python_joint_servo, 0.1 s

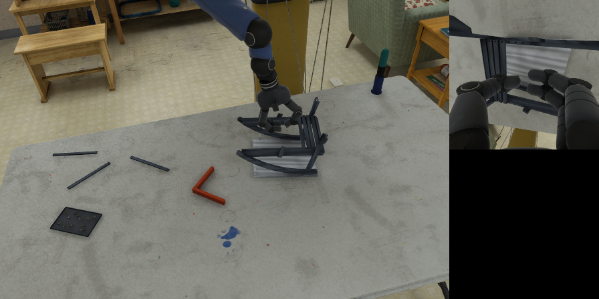R joints 89 47 -109 83 -58 11 -126, 868 -338 171, 8 26 -96, -25 -93 -27, 11, tips 0 -18 159, 15 16 160, -15 16 161. Torso joints 831. Base. Camera 1890 -724 1038, -74 12 -66, 22 97 -7
arm.servo_j([1.561, 0.817, -1.901, 1.456, -1.015, 0.195, -2.206])
arm.gripper.move(0.011)
arm.move_thumb(0.000, -0.018, 0.159)
arm.move_index(0.015, 0.016, 0.160)
arm.move_middle(-0.015, 0.016, 0.161)
torso.move(0.831)
base.move(0.000, 0.000, 0.000)

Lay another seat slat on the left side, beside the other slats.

arm.servo_j([1.562, 0.817, -1.901, 1.457, -1.015, 0.194, -2.205])
base.move(0.006, -0.036, -0.002)
